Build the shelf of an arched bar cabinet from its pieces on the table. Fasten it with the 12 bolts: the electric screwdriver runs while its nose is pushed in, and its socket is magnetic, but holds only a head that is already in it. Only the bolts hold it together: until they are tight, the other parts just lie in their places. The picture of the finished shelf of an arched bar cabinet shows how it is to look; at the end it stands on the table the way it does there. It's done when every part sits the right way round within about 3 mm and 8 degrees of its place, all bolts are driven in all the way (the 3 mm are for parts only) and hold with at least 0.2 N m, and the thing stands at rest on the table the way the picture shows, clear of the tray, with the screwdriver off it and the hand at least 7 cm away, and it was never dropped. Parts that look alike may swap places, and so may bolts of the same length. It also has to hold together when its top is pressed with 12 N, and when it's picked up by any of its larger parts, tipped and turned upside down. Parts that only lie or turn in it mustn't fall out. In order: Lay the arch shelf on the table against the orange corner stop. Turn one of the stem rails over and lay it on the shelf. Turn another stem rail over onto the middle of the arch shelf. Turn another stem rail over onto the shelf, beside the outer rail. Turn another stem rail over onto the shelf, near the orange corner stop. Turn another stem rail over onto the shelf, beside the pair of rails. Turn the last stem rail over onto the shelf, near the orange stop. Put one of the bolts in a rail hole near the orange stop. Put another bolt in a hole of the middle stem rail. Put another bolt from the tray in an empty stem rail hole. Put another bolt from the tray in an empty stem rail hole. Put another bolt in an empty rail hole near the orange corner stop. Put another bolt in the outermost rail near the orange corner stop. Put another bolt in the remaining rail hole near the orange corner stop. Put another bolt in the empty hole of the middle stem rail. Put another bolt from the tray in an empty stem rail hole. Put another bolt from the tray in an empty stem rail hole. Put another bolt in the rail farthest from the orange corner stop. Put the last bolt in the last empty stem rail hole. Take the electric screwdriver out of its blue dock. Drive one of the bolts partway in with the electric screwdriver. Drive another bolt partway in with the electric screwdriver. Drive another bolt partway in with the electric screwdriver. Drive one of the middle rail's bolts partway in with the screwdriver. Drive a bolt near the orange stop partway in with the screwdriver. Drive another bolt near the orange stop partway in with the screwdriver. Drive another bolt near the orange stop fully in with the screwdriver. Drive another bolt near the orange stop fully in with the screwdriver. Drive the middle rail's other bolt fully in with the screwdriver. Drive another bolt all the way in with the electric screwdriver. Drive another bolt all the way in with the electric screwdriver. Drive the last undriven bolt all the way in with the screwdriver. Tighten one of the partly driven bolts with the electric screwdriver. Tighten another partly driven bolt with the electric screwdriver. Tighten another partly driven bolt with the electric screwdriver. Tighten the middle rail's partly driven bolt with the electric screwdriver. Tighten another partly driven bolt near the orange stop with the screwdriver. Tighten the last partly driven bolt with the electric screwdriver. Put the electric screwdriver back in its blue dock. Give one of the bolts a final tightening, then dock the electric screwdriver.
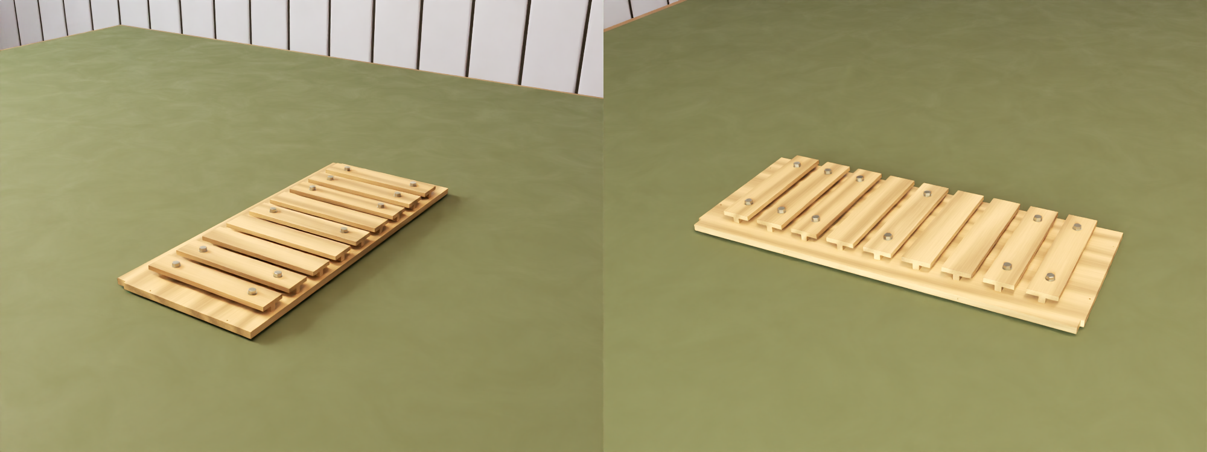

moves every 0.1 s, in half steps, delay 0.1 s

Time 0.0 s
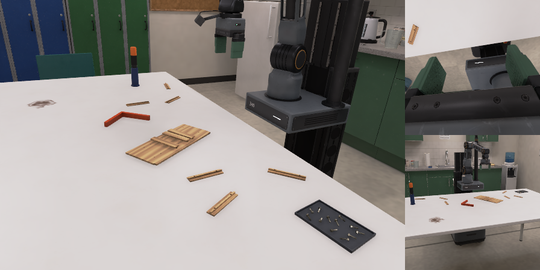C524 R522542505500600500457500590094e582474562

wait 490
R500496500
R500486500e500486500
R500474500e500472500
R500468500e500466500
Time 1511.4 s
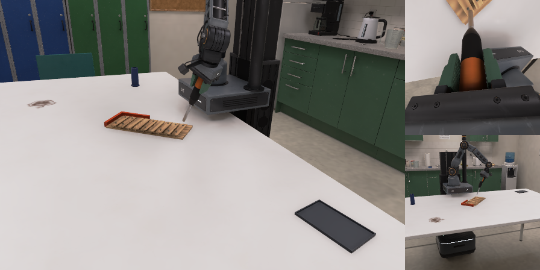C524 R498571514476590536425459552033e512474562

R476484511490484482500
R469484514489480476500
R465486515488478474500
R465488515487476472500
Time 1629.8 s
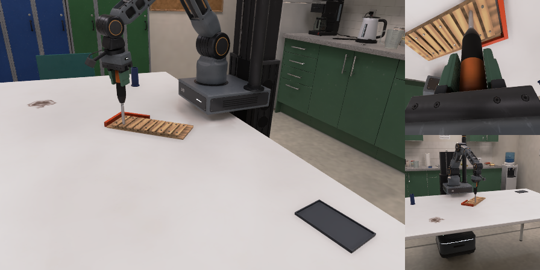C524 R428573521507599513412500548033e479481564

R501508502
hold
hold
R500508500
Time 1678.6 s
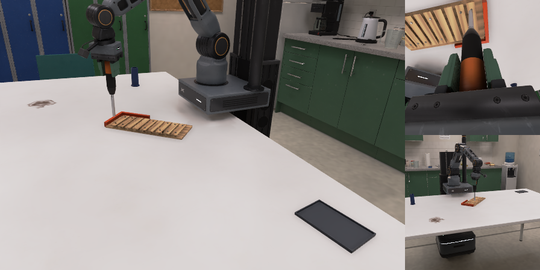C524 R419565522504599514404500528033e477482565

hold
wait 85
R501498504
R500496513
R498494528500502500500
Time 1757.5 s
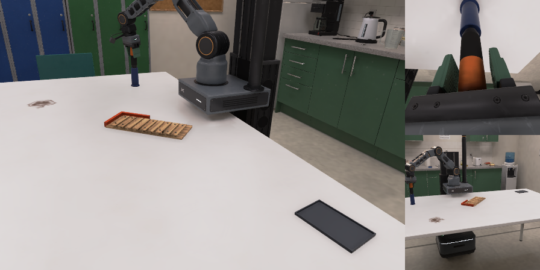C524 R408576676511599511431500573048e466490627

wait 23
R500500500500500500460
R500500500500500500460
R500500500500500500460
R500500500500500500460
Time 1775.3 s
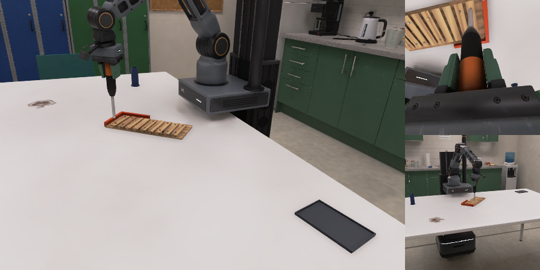C524 R420567523504599514404500529033e476482565

R501510504500510500500
R501510504500510500500
R502508506500510500500
R502508506500508500500
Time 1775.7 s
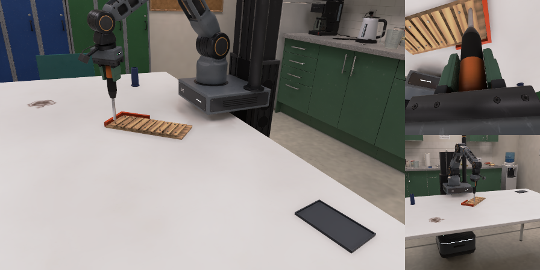C524 R420570524505599514407500536033e476483565

R501508504500508500500
R501508502
R501508502500502500500
R500508500
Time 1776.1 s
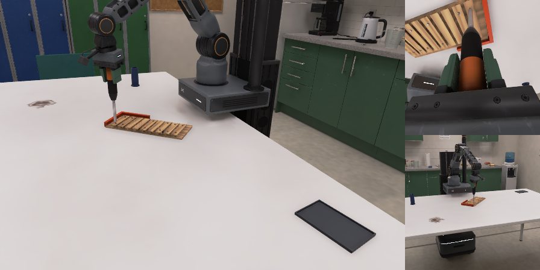C524 R420572525506599514408500540033e475483565

R500506500
hold
R500502500
hold
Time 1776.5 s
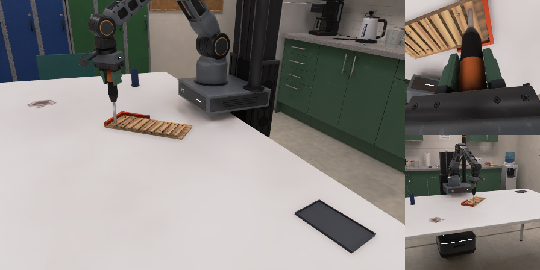C524 R420573525506599513408500540033e475484565

R500500500
R500500500
R500502500
hold
R501504502
R500498500
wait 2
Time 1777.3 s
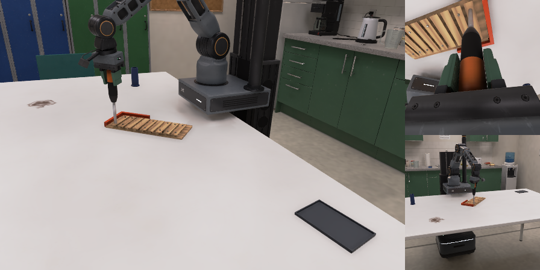C524 R420574524506599514408500540033e475484565

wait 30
R501500502
R501502504
R501504504
R501506502
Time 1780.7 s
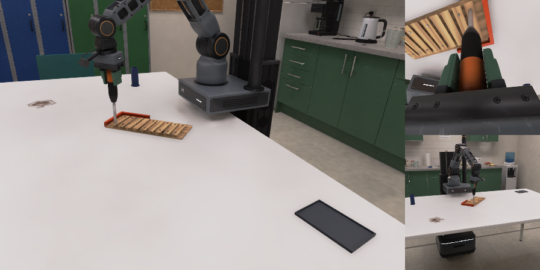C524 R420574525506599513408500540033e475483565

R501508502
R501508502
R501508502
R501508502
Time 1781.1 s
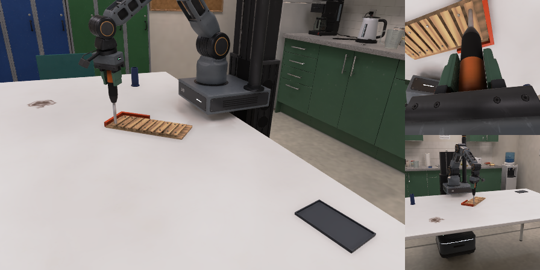C524 R420574525506599513408500539033e475484565

R501508502
hold
R501510504
hold
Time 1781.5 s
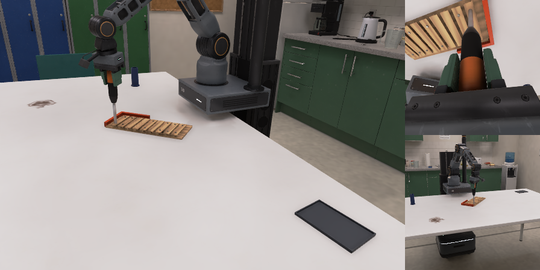C524 R420574525506599513408500539033e475484565

hold
R501510502
hold
hold
R501510502
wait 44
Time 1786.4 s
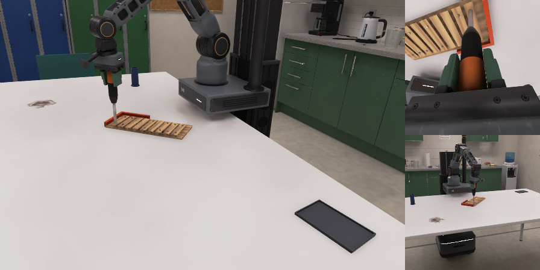C524 R420575525506599513408500540033e474484565

hold
hold
hold
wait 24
R501502502
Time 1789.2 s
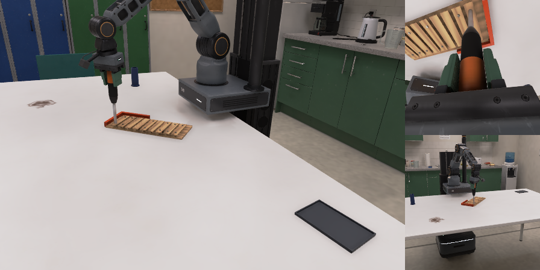C524 R420575525506599513408500540033e474484565

R499496502
R495498506499500496500
R490500507498500492500
R484502509496500489500
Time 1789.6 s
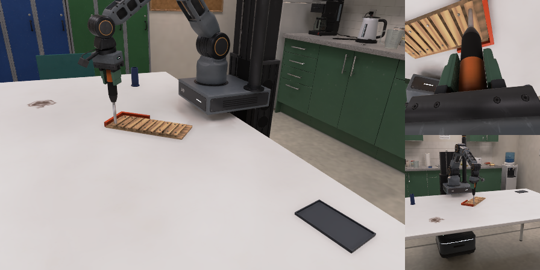C524 R419574525509599511408504539033e474484565

R480502510496500487500
R478504511495500485500
R478504511495500485500
R476504511495500485500
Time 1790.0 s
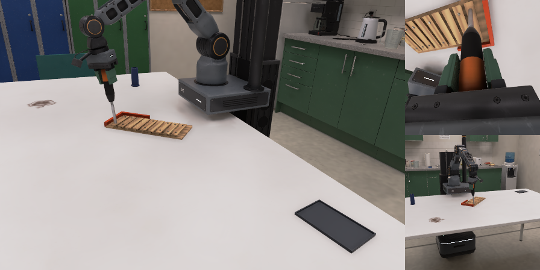C524 R415574527521598506409517539033e468488566

R476504511495500485500
R476506511495500485500
R478506511496500487500
R480506510496500487500
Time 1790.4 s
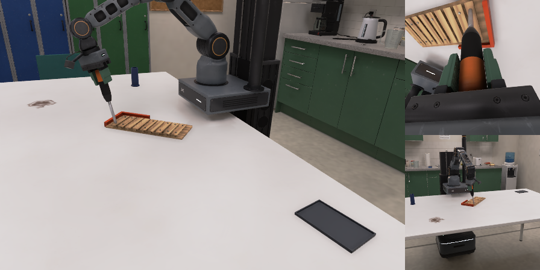C524 R410575529533594501412530537033e461494566

R482506510496500487500
R482506510496500489500
R484506509496500489500
R486504509497500490500
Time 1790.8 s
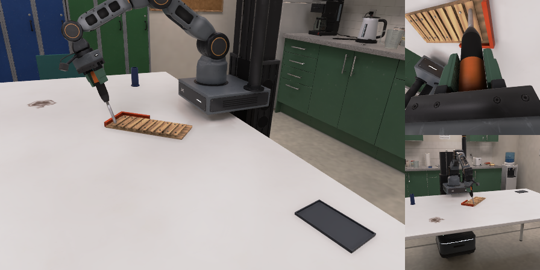C524 R406577531543590497416541536033e455500567

R489502505498498494500
R495498504499498496500
R498494501
R498490501
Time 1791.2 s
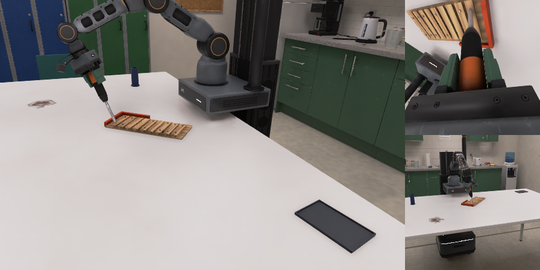C524 R404577532546589496418544535033e453502568

R498486501
R500484500
R500484500
R503478497501500502500
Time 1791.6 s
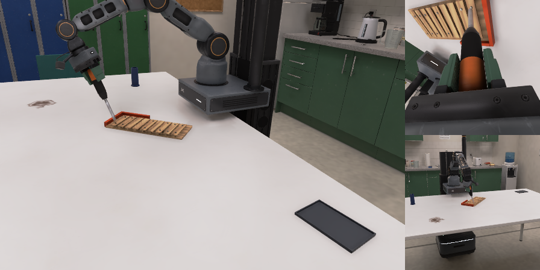C524 R404574532546589496417544535033e453501568

R508472493504498507500
R519470486507496515500
R530474480510492524500
R540478475512490532500
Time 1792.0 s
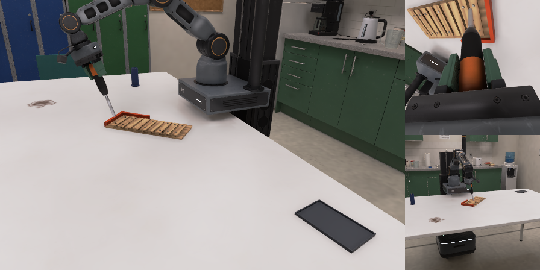C524 R408568529535593502412533534033e460494567

R546482471513490536500
R544486474512490534500
R539490478511492528500
R526494484506494521500
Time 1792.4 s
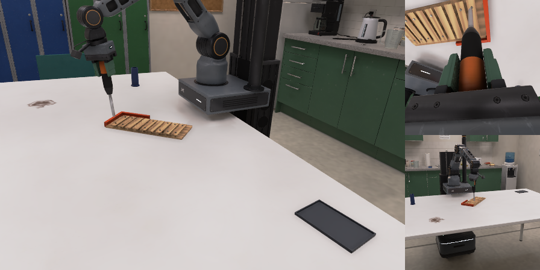C524 R417566524510599512405506530033e474484565

R516496491504496511500
R507498496
R502498499501500502500
hold
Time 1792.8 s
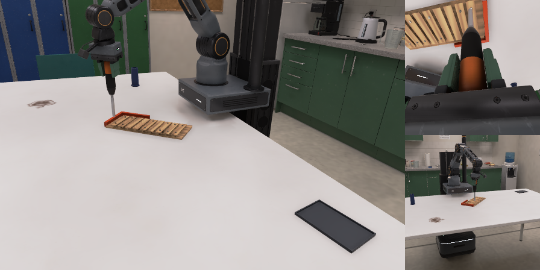C524 R419566522505599514404500528033e476482565

hold
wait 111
R501498502
R499496511
R499494523500502500500
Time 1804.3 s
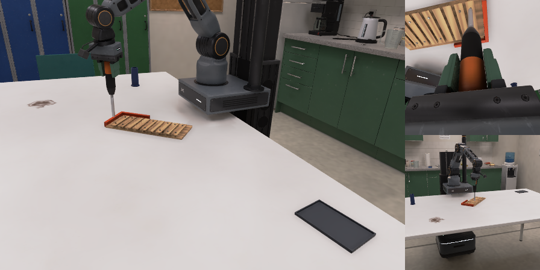C524 R419566523504599514404500528033e477482566

R498492547500506500500
R496488568500508500500
R494484588502508499500
R494484596502508499500
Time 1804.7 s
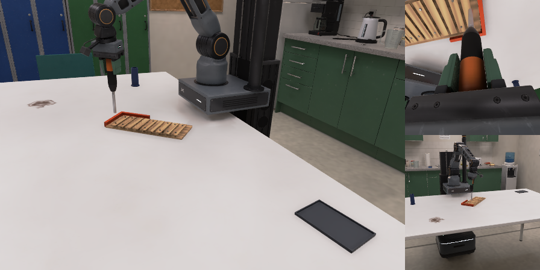C524 R419564535505599514405500532033e479478573

R493484600500510500500
R493484600500510500500
R493484600502510499500
R495484600502510499500
